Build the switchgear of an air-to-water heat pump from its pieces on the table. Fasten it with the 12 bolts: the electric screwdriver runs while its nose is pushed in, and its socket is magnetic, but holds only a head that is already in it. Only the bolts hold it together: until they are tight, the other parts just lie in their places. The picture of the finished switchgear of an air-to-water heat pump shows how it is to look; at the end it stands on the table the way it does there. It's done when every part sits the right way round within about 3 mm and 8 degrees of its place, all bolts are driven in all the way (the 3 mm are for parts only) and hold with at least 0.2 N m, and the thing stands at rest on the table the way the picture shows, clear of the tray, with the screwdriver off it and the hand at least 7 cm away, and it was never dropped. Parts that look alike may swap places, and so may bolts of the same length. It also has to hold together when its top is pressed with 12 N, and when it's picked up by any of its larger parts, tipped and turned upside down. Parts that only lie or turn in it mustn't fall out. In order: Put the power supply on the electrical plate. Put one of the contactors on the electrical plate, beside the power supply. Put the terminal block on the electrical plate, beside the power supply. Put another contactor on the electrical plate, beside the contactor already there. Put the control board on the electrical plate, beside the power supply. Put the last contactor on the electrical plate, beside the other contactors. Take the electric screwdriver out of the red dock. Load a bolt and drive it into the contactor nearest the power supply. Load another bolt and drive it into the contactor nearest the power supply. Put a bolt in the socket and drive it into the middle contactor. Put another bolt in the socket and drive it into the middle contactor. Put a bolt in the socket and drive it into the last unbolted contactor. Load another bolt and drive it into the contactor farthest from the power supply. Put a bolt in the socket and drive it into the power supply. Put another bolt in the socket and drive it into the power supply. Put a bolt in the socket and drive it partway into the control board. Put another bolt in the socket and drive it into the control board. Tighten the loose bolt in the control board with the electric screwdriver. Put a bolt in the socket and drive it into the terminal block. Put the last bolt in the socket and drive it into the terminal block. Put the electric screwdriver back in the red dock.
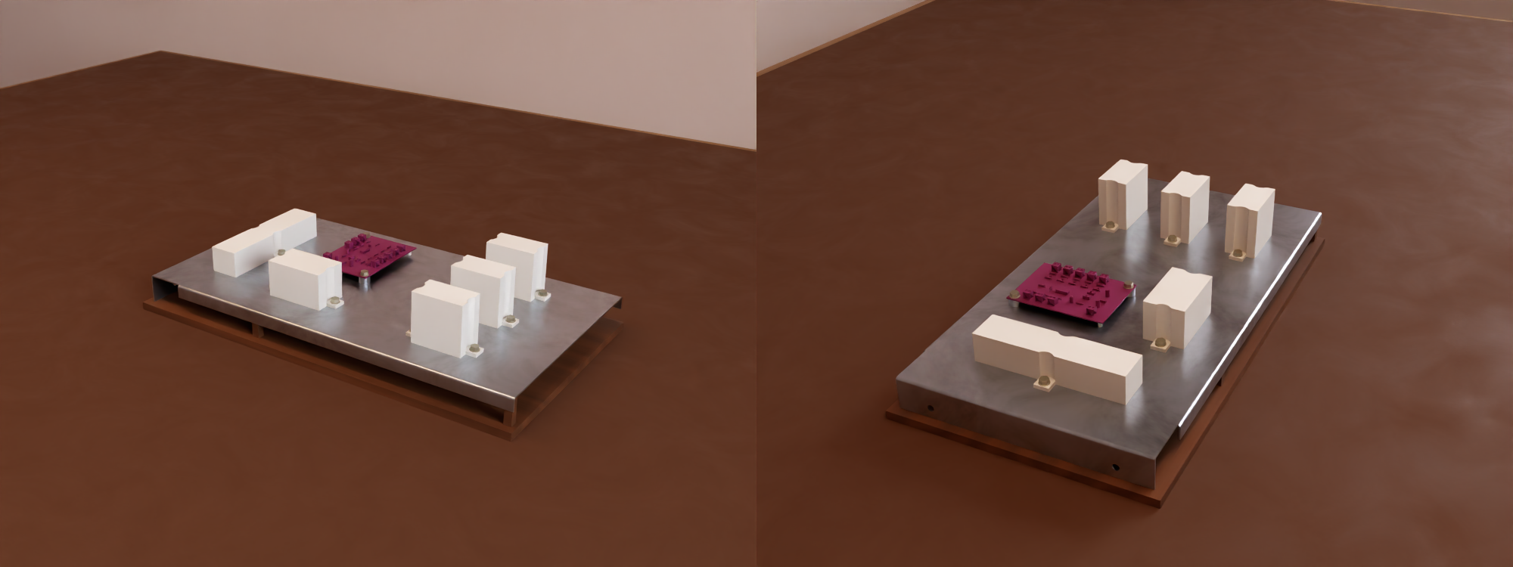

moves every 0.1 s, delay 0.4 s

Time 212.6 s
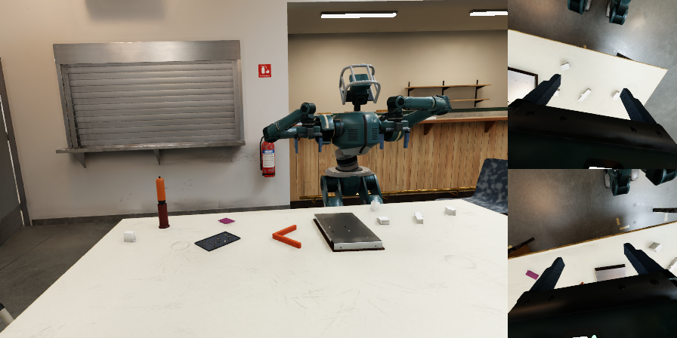C511 R569552621501600498600499506110e525529673 L668546604501600498600499506110e739498629

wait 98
R500502500 L500502500
R500509500e500509500 L500509500e500509500
R500517500e500518499 L500517500e500518500
R500521500e500523499 L500521500e500522500
R500517500e500519499 L500517500
R500511500 L500511500
hold
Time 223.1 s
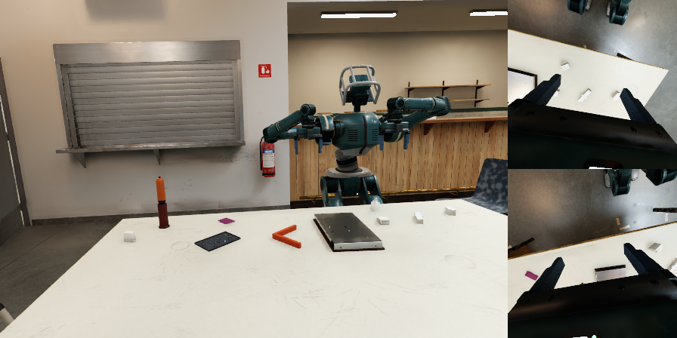C511 R569554622501600498600499506110e525530674 L668548604501600498600499506110e739499629

hold
hold
hold
hold
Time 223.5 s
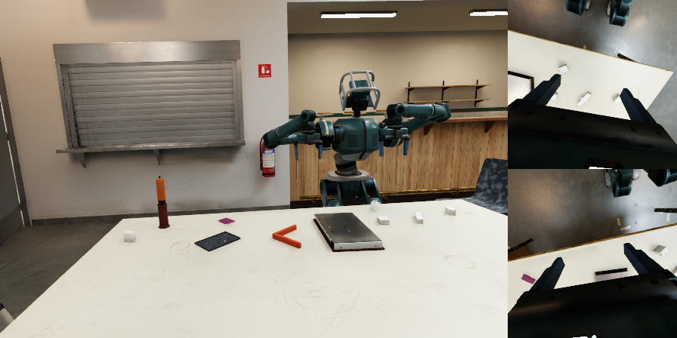C511 R569561621502600498600499506110e525537674 L668555604501600498600499506110e739507629

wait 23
L503501501500497500460
L509504502500492500460
L517508503500484500460
L525512504500476500460
L532514506500471500460
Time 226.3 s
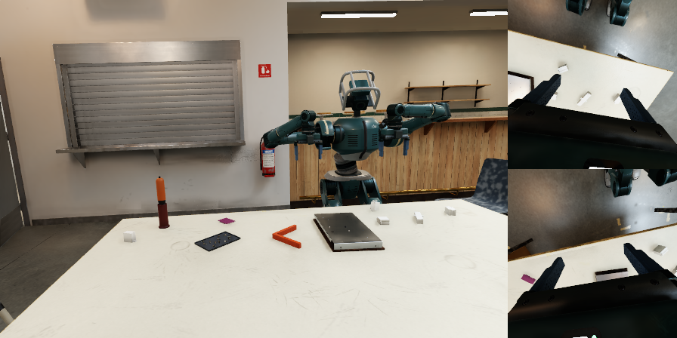C511 R569561621501600498600499506110e525537674 L668555604501600498600499506110e739507629

L537516508500466500464
L540517509500463500500
L540517508500463500500e533504522
L541518508501463500500
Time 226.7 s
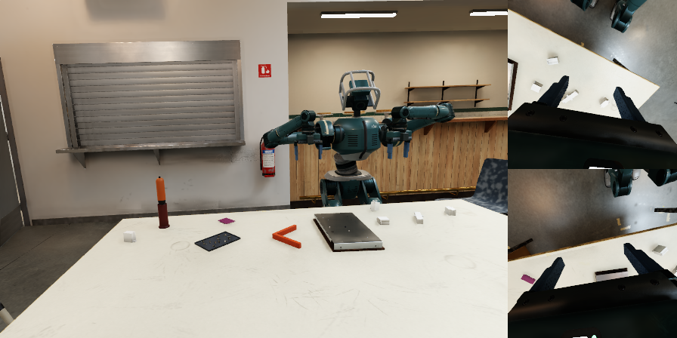C511 R569561621502600498600499506110e525537674 L676559605501600498594499533078e745508631

L542519508501462500500
L542519508500462500500
L542519508500462500500
L540517508500463500500e526509528
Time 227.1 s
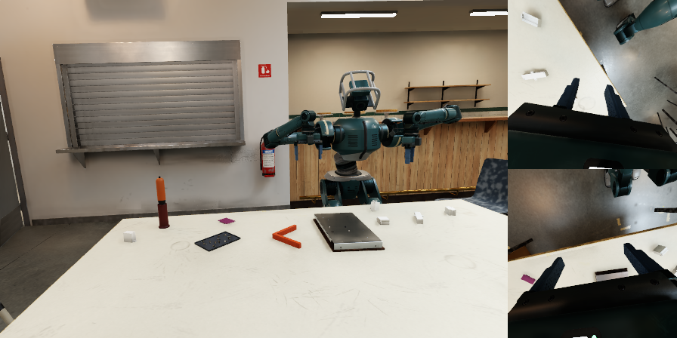C511 R569561621502600498600499506110e525537674 L693566608502600499564499576047e760510639

L539516509501463499500
L540516509501463499500
L542518508500463500500
L543518507500462500500
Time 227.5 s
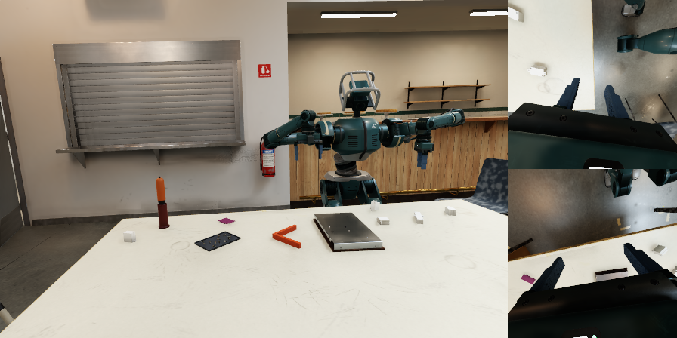C511 R569561621502600498600499506110e525538673 L711574611502600500514499599047e774515650

L542517507500462500500
L541516508500463499500
L541516509500463499500
L538515509500466499500
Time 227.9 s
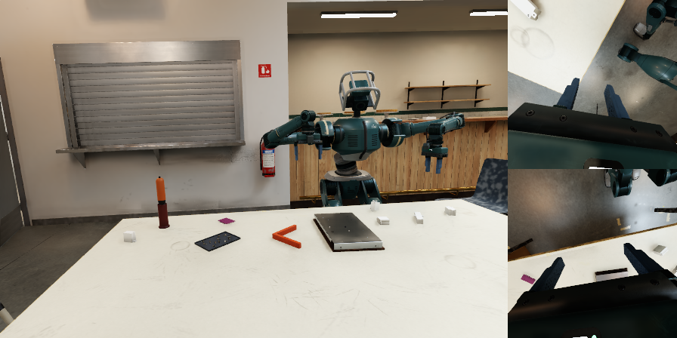C511 R569561621502600498600499506110e525537674 L729581614501600502460499592047e784520663

L534515508500469500500
L527512506500475500500
L519509504500482500500
L511505502500489499500
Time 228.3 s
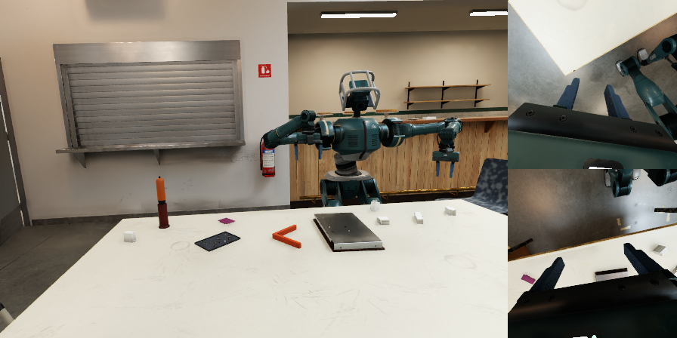C511 R569561621502600498600499506110e525537674 L746588618500600503418499557047e790528678

L504502501
hold
hold
hold
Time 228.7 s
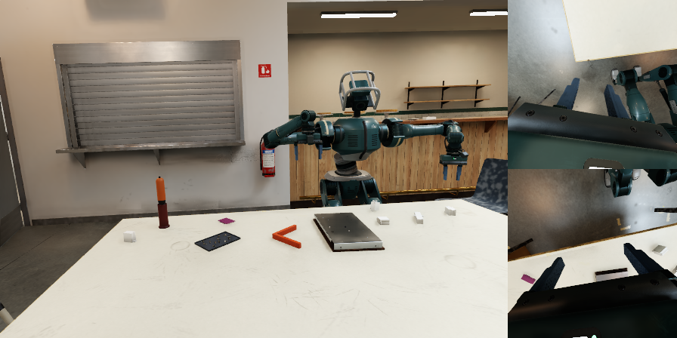C511 R569561621501600498600499506110e525537674 L757593621499600503404499527047e792532687

hold
B502498500
B507494500
B515488500
B522482500
B529477500
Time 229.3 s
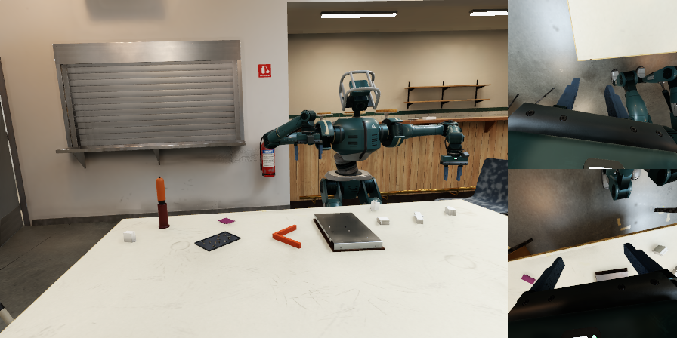C511 R569561621501600498600499506110e525537674 L757593621500600503403499526047e792532688

B534472500
B539468500
B542466500
B543465501
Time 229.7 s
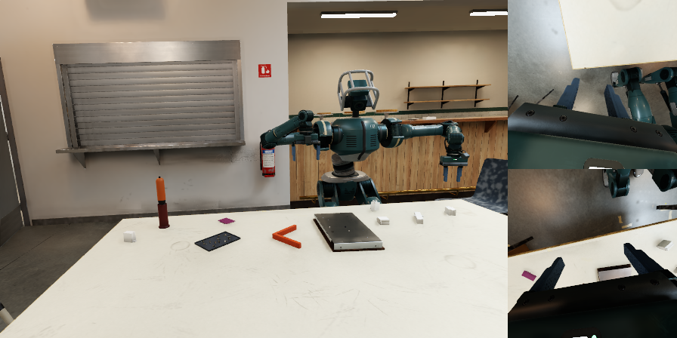C511 R563561614501600498600499506110e521537668 L752593614500600503403499526047e788532682

B544464501
B544464500
B543465500
B538468500
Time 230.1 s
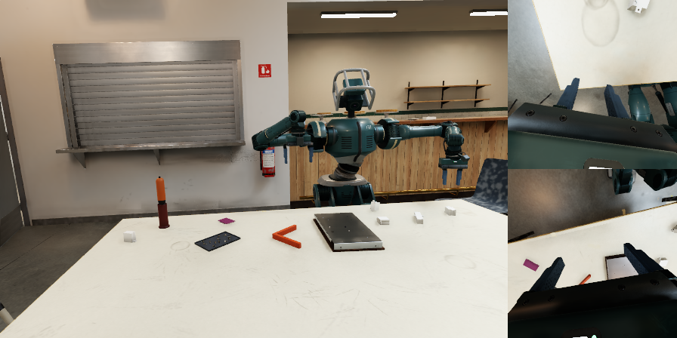C511 R550561596501600498600499506110e509537651 L739593596500600503403499526047e776532665

B534472500
B529477500
B523482500
B516487500
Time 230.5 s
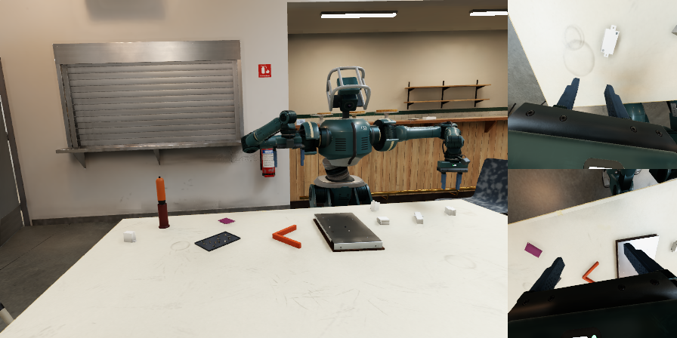C511 R537561577502600498600499506110e495537632 L725593577500600503403499526047e762532646

B508493500
hold
hold
hold
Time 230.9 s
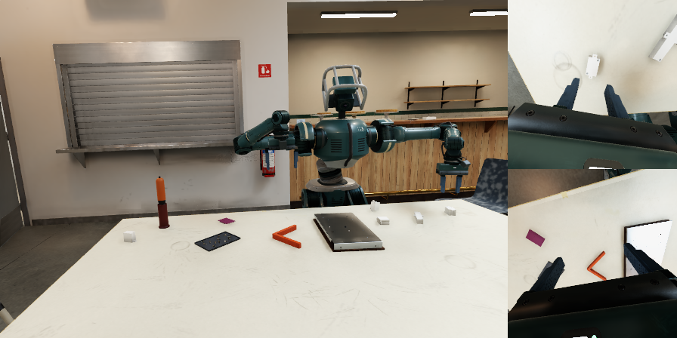C511 R528561565502600498600499506110e485538618 L717593565500600503403499526047e752532632

hold
hold
hold
hold
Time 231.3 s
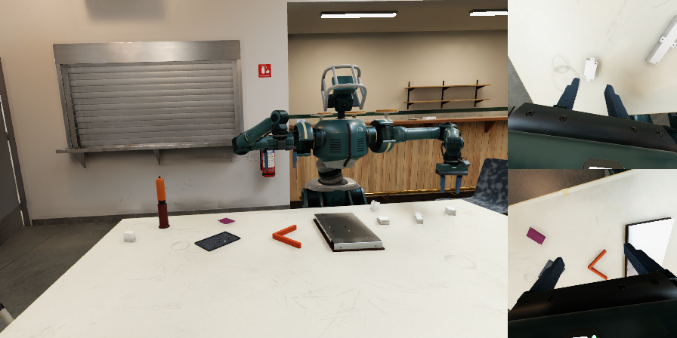C511 R527561564501600498600499506110e484538616 L716593564500600503403499526047e751532630

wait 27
L500502500
L501511498500499500500
L503521496
L504529496500498500500
L504531496
L502529497500499500500
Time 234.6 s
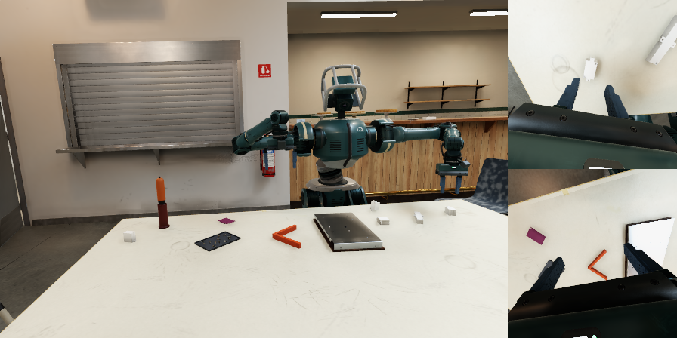C511 R527561564501600498600499506110e484537616 L716594564500600503403499526047e751532630

L501524498
L501517500
L500511500
L500505500
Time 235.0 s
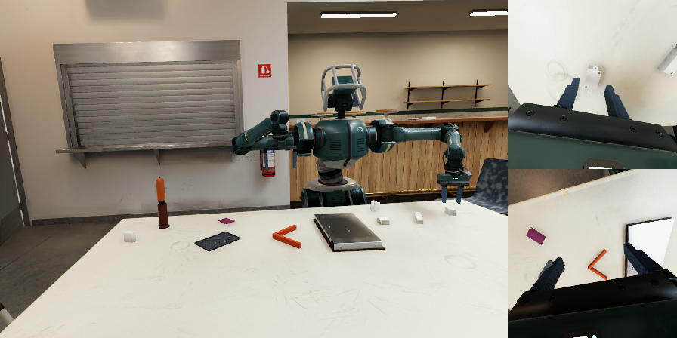C511 R527561564501600498600499506110e484537616 L717606562500600503403499523047e750533628

hold
L500500500500500500472
hold
L500500500
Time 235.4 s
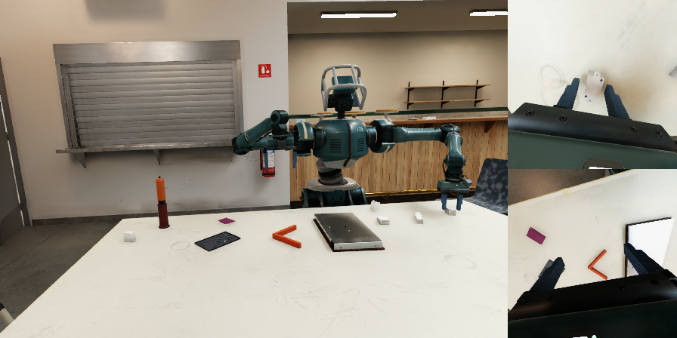C511 R527561564501600498600499506110e484537616 L718612562500600503403499523047e750534625

hold
hold
hold
hold
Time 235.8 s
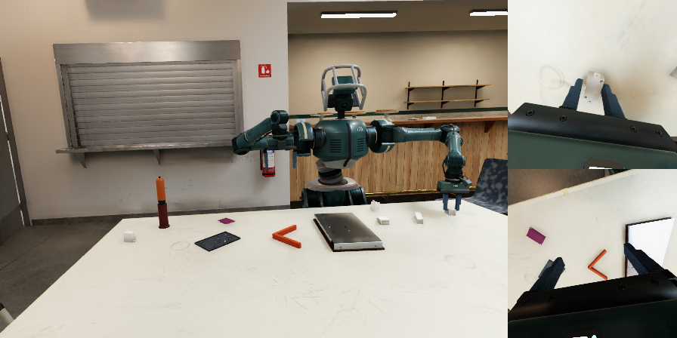C511 R527561564501600498600499506110e484537616 L718613562500600503403499523032e750534625

L500500500500500500490
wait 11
L500496500
L500487500500499501500
L499476500
L497465500500499501500
R503500501500501498460 L492460499500498504500
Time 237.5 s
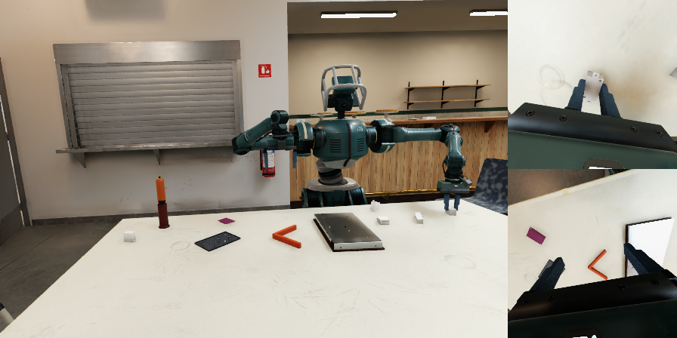C511 R527561564501600498600499506110e484537616 L718612562500600503403499523026e750534625

R512499503500502495460 L481461496500496510500
R524499507501504490460 L469469493500493518500
R537498511502507484460 L457479490501490525500
R547497513503509479460 L449486489502488529500e498496492
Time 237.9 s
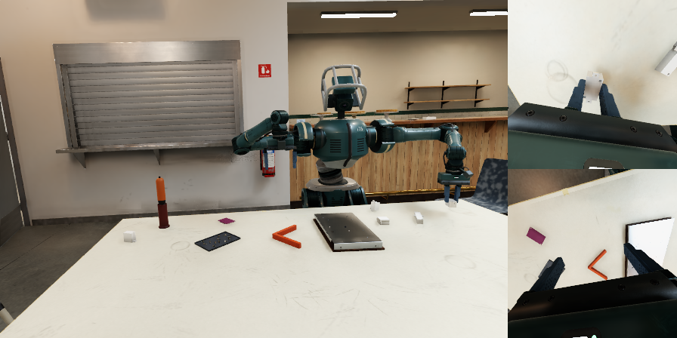C511 R527561564502600498600498506110e484537616 L717601562498600502402498522026e750534628

R554496513504510476467 L445490488504488531500
R556497510504510475500 L445491488505488532500
R558499504505510474500 L445492488506488533500
R556500496506510475500 L446490488507489532500
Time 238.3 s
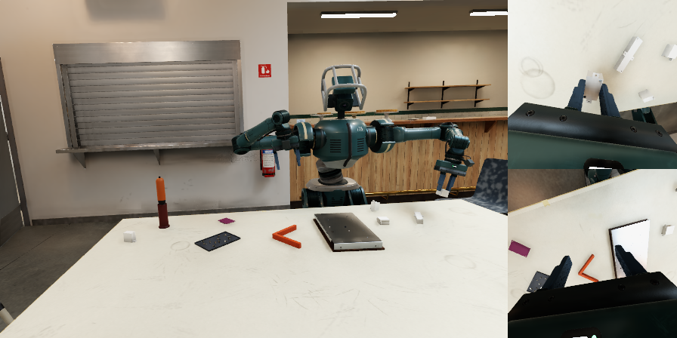C511 R539560568519598499598481498076e483537617 L703589558470595501405470510026e750532628

R554503487507509476500 L446489487508491532500
R550505479507507477500 L446489487509492532500e492510476
R545506472507506479500e513530470 L449488487509493532500
R541508467507506481500 L450487488510494532500e488522473
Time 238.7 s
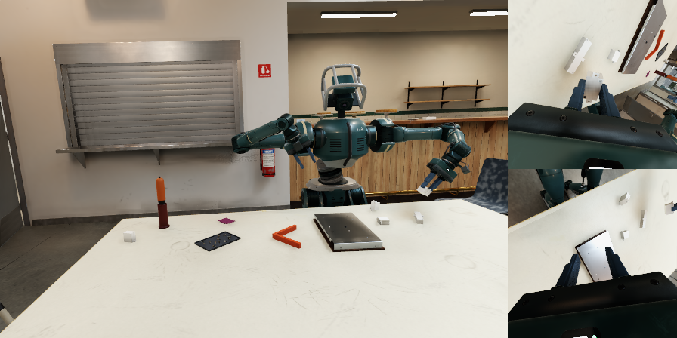C511 R563559571552586501584449482048e483536618 L680586554431572499428431492026e749533623

R539509464506505483500 L451488489511496532500
R538508464506505483500 L452487490511497532500
R538511465507504483500 L452488491512499532500
R537512467506504484500 L455487491511500530500e472542472
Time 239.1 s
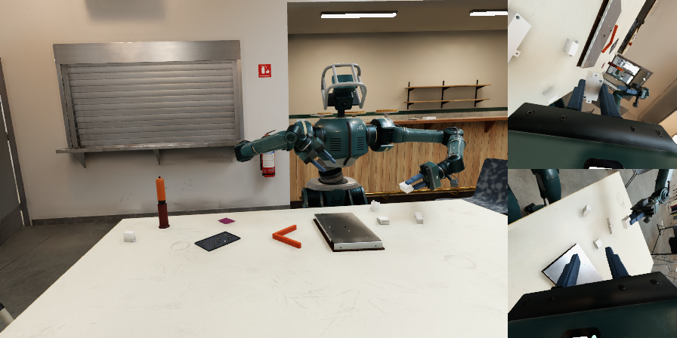C511 R583561562576565503562429467048e487546608 L658582548406534497468409475026e746537613

R534510474505503487500e524525480 L460488492510501526500
R530508483504502491500 L467490494507501520500
R525507491501502495500 L474491496504501513500
R518508496500501498500 L482495499
